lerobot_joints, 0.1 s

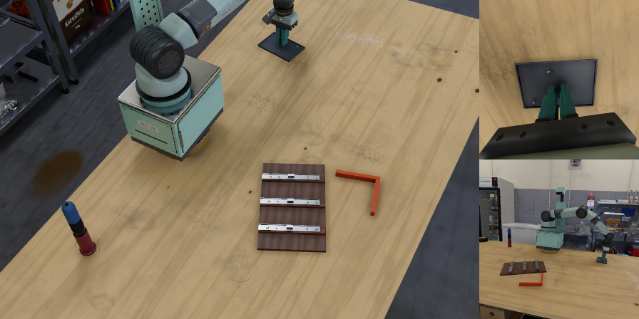R joints -70 74 24 66 -31 51 13, 78 550 23, -1 -9 -100, -100 6 1, 10. Camera 917 -1001 1465, -37 53 -77, 86 51 -6
{"j1.pos": -69.9, "j2.pos": 74.1, "j3.pos": 24.1, "j4.pos": 66.2, "j5.pos": -31.0, "j6.pos": 51.1, "j7.pos": 13.0, "grip.pos": 11}

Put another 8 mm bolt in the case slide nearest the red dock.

{"j1.pos": -70.0, "j2.pos": 74.6, "j3.pos": 24.0, "j4.pos": 65.7, "j5.pos": -31.0, "j6.pos": 50.9, "j7.pos": 12.9, "grip.pos": 11}
